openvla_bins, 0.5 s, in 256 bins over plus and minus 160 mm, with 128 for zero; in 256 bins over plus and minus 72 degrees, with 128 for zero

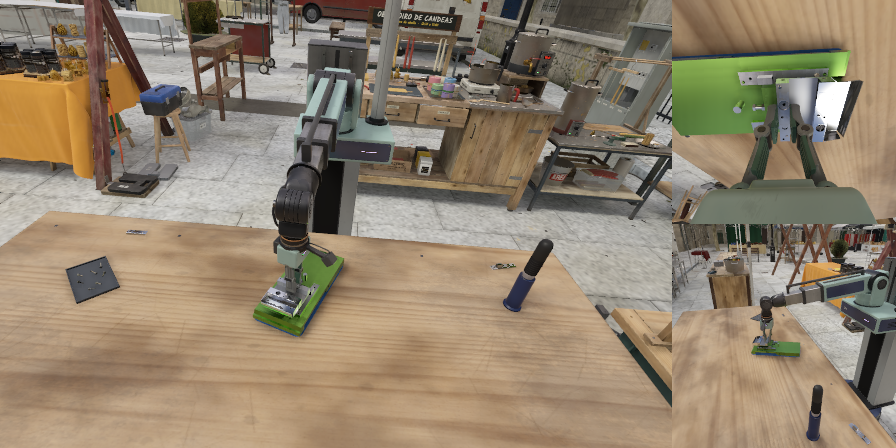R -106 149 850, -8 82 57, -39 50 -78, 13. Base. Camera 686, 8 -82 -57

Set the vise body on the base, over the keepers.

129 128 130 128 128 128 0 128 128 128
